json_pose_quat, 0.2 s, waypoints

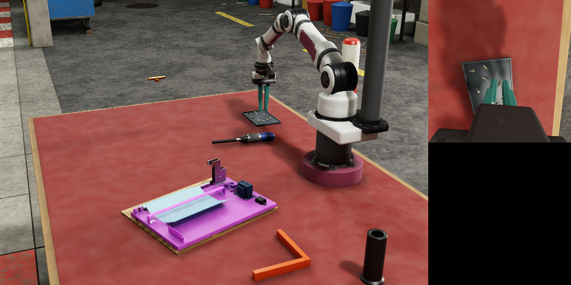R -29 -534 791, 0 0 -100, -98 21 0, 9. Camera 795 1218 1456, -31 -87 -38, -94 34 -2
{"arm": {"position": [-0.029, -0.534, 0.791], "rotation": [0.000, -0.628, 0.778, 0.001], "gripper": 0.009}}

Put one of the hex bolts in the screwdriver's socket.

{"arm": {"position": [-0.029, -0.534, 0.787], "gripper": 0.010}}
